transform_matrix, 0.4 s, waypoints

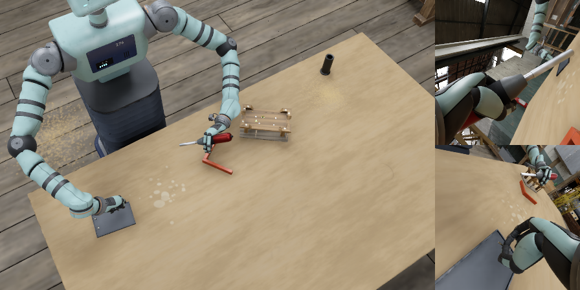R 555 -241 37, 3 0 -100, -1 100 0, 0, tips 15 34 90, 16 45 91, 6 38 54. L 545 153 109, 56 -58 -59, -17 62 -77, 0, tips 12 -35 102, 17 -39 103, 4 -34 101. Base. Camera 1260 -231 1492, -44 27 -86, 51 86 0
right matrix: -0.999 -0.014 0.031 0.555 -0.014 1.000 0.001 -0.241 -0.031 0.001 -1.000 0.037; gripper: 0.000; thumb: 0.015 0.034 0.090; index: 0.016 0.045 0.091; middle: 0.006 0.038 0.054
left matrix: -0.810 -0.171 0.561 0.545 -0.531 0.620 -0.578 0.153 -0.249 -0.766 -0.593 0.109; gripper: 0.000; thumb: 0.012 -0.035 0.102; index: 0.017 -0.039 0.103; middle: 0.004 -0.034 0.101
base: 0.000 0.000 0.000

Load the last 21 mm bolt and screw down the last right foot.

right matrix: -0.914 -0.393 0.099 0.472 -0.388 0.919 0.069 -0.100 -0.118 0.024 -0.993 0.044; thumb: 0.016 0.037 0.088; index: 0.017 0.041 0.089; middle: 0.006 0.037 0.054
left matrix: -0.810 -0.173 0.560 0.545 -0.530 0.623 -0.575 0.154 -0.249 -0.763 -0.597 0.110; thumb: 0.015 -0.055 0.093; index: 0.015 -0.017 0.087; middle: 0.005 -0.032 0.099
